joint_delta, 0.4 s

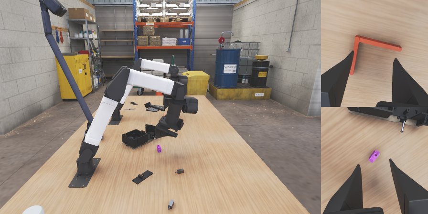R joints 14 28 79 80 73 35, 361 -149 101, -19 25 -95, 39 91 16, 55. L joints 1 29 72 83 90 3, 399 292 105, -8 0 -100, -3 100 1, 75. Camera 368 -1014 498, 0 96 -30, 100 -1 -1

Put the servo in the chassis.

R569519467496590341500
